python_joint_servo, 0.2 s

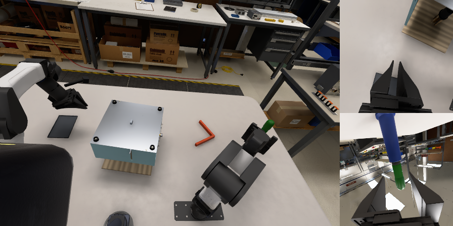R joints -48 -14 153 -43 90 0, 328 -596 903, 67 -74 -11, 74 67 1, 62. L joints -5 24 76 77 65 93, 462 221 915, 9 -41 -91, -99 -13 -4, 14. Camera -126 -86 1497, 70 -11 -71, -4 -99 12
right.servo_j([-0.838, -0.245, 2.676, -0.748, 1.568, 0.006])
right.gripper.move(0.062)
left.servo_j([-0.081, 0.418, 1.320, 1.338, 1.143, 1.621])
left.gripper.move(0.014)

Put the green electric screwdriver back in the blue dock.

finish()
